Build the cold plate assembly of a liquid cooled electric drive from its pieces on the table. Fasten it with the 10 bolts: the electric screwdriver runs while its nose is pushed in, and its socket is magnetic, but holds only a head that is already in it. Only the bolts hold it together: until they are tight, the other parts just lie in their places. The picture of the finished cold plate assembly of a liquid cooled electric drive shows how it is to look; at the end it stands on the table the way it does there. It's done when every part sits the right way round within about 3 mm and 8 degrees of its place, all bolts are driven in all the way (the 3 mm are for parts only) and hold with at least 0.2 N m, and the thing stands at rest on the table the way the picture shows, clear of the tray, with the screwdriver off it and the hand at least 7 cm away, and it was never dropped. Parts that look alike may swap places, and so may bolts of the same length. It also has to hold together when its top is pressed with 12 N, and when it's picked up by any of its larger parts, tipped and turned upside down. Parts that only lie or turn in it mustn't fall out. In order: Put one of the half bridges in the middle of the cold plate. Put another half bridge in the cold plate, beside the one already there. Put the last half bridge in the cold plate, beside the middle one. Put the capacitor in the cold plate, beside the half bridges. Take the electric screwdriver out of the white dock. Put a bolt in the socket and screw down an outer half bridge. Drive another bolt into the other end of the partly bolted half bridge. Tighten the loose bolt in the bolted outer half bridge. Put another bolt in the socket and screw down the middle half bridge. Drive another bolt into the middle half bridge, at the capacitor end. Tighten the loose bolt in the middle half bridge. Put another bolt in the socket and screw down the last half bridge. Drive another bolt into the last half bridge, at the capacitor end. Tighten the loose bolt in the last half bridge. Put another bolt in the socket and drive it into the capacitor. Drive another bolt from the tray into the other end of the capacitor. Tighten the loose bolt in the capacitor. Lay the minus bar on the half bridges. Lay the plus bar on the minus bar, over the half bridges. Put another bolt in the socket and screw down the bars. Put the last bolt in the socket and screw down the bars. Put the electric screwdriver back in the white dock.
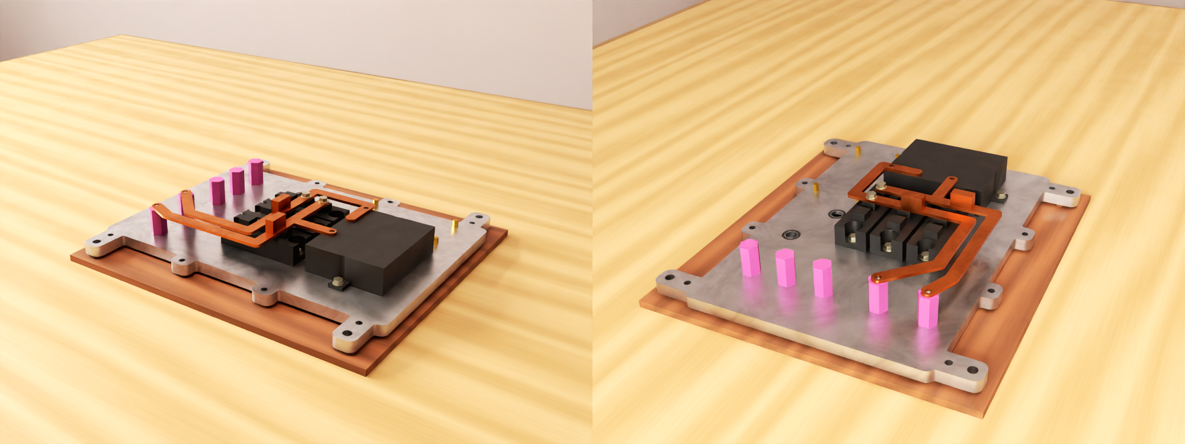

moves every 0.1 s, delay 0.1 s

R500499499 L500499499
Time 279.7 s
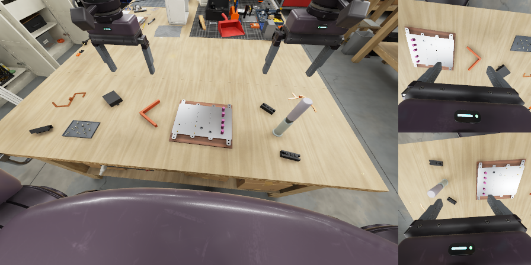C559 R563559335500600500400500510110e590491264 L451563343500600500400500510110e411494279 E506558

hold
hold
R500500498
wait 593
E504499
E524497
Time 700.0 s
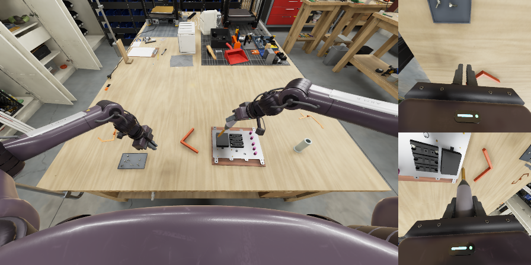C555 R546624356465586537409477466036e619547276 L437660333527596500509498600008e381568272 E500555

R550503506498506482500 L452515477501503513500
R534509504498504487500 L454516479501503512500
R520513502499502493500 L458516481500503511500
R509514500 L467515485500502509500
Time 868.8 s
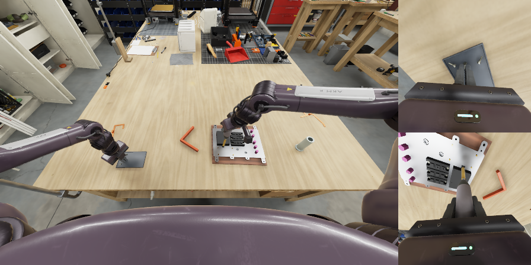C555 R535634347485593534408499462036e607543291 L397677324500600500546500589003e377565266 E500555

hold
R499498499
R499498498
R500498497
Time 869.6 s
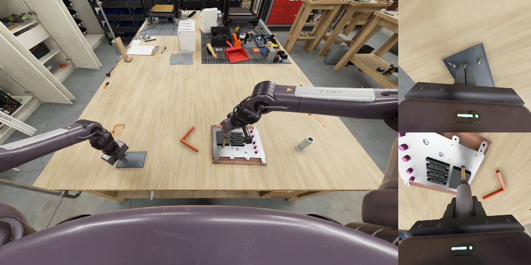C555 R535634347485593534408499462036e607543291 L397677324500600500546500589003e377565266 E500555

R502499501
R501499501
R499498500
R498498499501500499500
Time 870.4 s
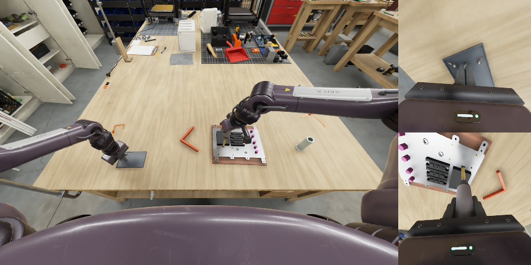C555 R535635347486593534408500462036e606544291 L397677324500600500546500589003e377565266 E500555

R501503499
R501502499
hold
hold
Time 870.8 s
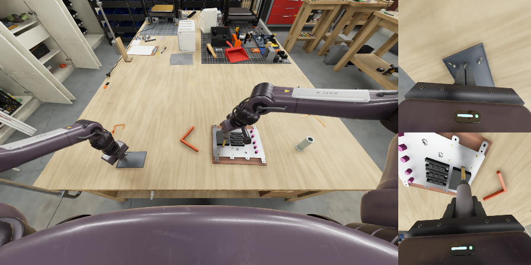C555 R535636348486593534408500462036e606544291 L397677324500600500546500589003e377565267 E500555

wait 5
L500499499
R500501499 L500497499
L501491499500501500500
R501501499 L502484500501502500500
L507480502501507499500
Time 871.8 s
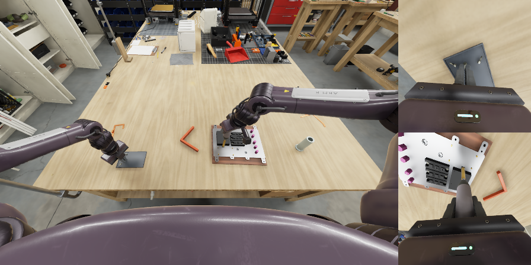C555 R535636348486593534408500462036e606544291 L397675324500600500547500588003e376563265 E500555

R502502499 L513479503500513497500
L522483506501523495500
R502503500 L531487508502532493500
L538490510503538492500
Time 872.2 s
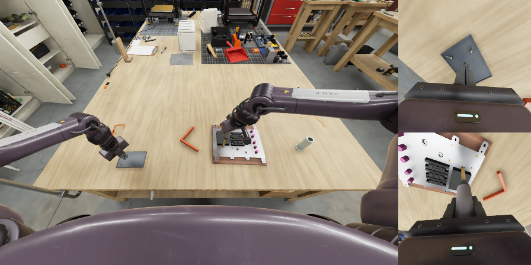C555 R535636348486593534408500462036e607545292 L405667327506600500569495572003e377562266 E500555

R501503499 L542491512505541491500
R501503499 L542492512507542490500e508499517
R501503499e498499502 L541494511508541491500
L540494511509539491500
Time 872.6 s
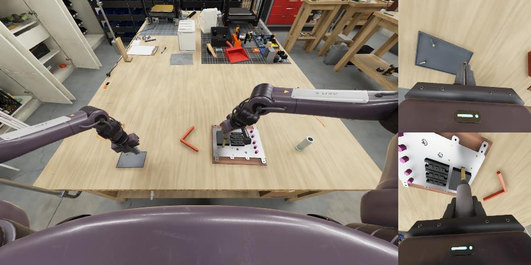C555 R535637348486593534408500462036e606544292 L423663332520598500597480516003e380561273 E500555

L539494511510538491500
L539494511512538491500
L539492512514538491500
L540492512516539491500
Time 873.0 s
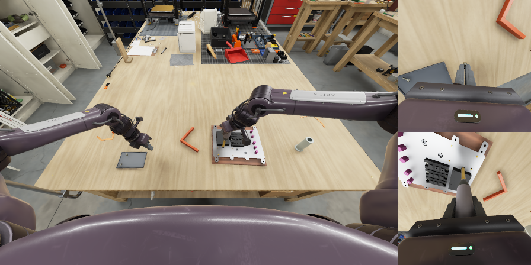C555 R535638348486593534408500462036e606545292 L440662337534594500584470456003e384562280 E500555

L542492513517540491500
L541493512518538491500
L538493511519535491500
L535492509518532492500
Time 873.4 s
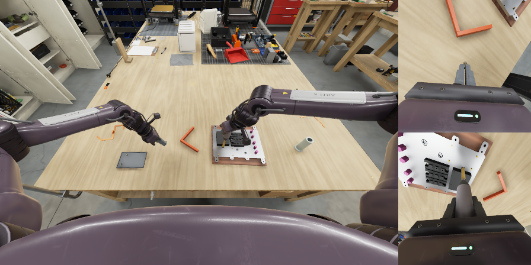C555 R535638348485593534408499462036e606545292 L458659343547588500539479410003e390563286 E500555

L532491508516528493500
L526492506512519495500
L518493503507511497500
L509495501503505498500
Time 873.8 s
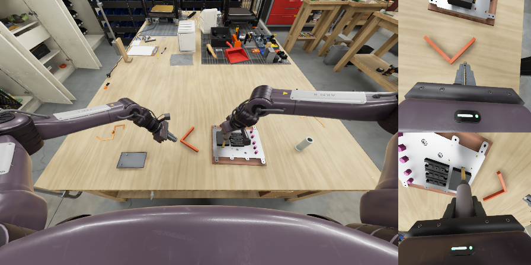C555 R535638347485593534408499462036e606545291 L471656346555584499503498400003e394562291 E500555

L503497500
L501498499501500500500
hold
hold
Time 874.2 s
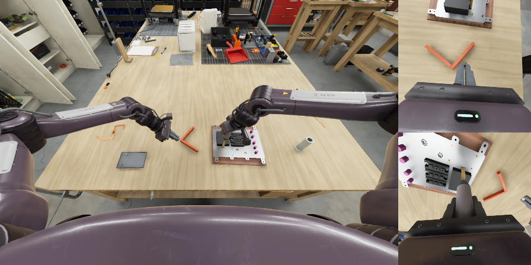C555 R535638348485593534408499462036e606545291 L473655346556583500500500400003e394562291 E500555

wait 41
R501501499
R501499499
R501493499
R501487498
R500475498501500500500
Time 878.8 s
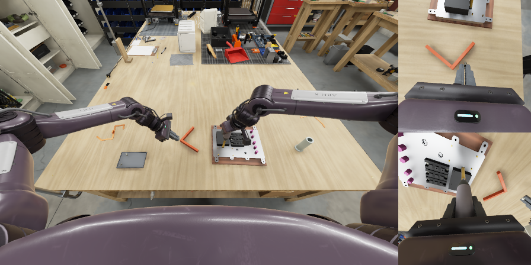C555 R535637347485593534408499462036e607544290 L473655346556583500500500400003e394562290 E500555

R497469498501500502500
R489470499501499509500 L500499498
R480475502501497516500
R470483502502496523500e514510486
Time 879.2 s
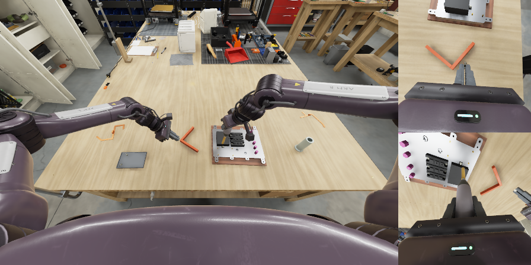C555 R532625347476591535408491461036e611543286 L473655346556583500500500400003e394562290 E500555

R461489502503496529500
R458491503502495532500
R458491503502494532500
R466495502502495526500e499521500
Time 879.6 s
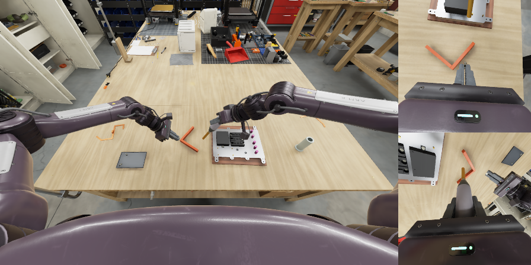C555 R514620349438570534424455454036e616552281 L473654346556583500500500400003e394562290 E500555

R473499501501497519500
R480503499501498511500
R487507498
R492504499500500502500
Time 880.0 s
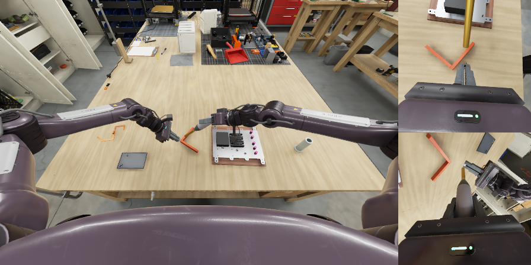C555 R504623350422553532438439450036e614559283 L473656346556583500500500400003e394563290 E500555

R495502498 L500499499
hold
hold
hold
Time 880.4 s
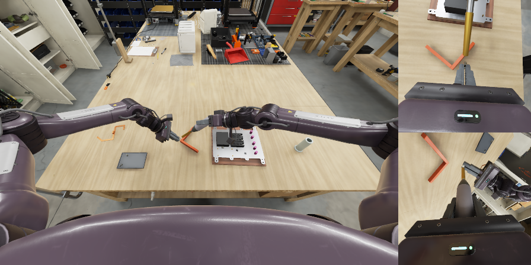C555 R502624350421552532439439450036e613560283 L473656346556583500500500400003e394563291 E500555

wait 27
L501498499
L502497499
L504496499
L506494499
L506494499
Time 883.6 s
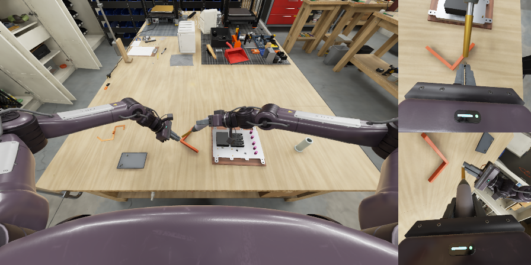C555 R502624350421552532439439450036e613560283 L474655346556583500500500400003e395563291 E500555

L505494499
L503496499
L502497499
L501498499
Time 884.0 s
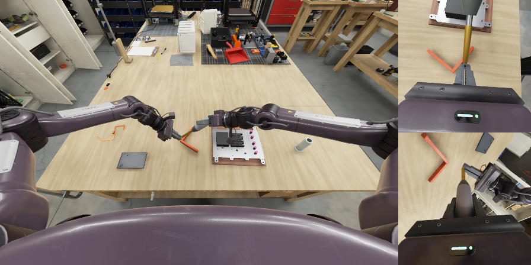C555 R502624350421552532439439450036e613560283 L476653346556583500500500400003e395562291 E500555

L501498499
hold
L501499498
hold
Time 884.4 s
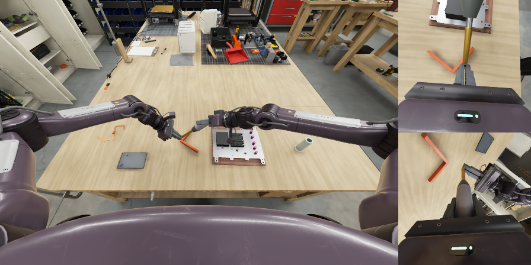C555 R502624350421552532439439450036e613560283 L476653347555583500500500400003e395562292 E500555

L500498498
L500497499
R500499499 L500498501
L501499501
